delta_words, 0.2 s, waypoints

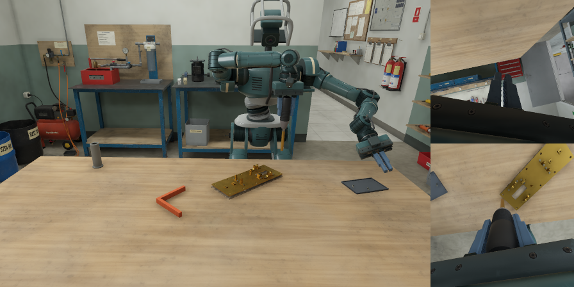R 279 298 1098, 0 100 -1, -100 0 -5, 37. L 601 441 895, 13 47 -87, 91 -40 -9, 6. Base. Camera 1347, 0 37 93, 100 0 0

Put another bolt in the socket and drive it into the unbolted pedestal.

R up 2 tipaway 0 close 10 L right 10 down 40 away 50 tipaway 21 ccw 11 tipleft 15 open 2 B500500500
